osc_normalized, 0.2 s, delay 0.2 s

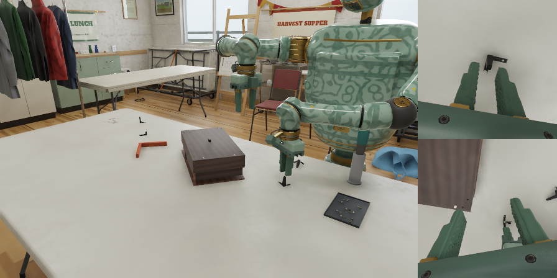R 432 -266 250, 0 1 -100, -98 22 0, 56. L 459 -75 65, 0 0 -100, -47 -88 0, 22. Base. Camera 1270 286 515, -70 -61 -36, -65 76 -1

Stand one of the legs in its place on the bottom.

[0.000, 0.000, 0.000, 0.000, 0.000, 0.000, -0.02, -0.002, 0.001, -0.006, 0.000, 0.000, 0.000, 0.61, 0.000, 0.000, 0.000]
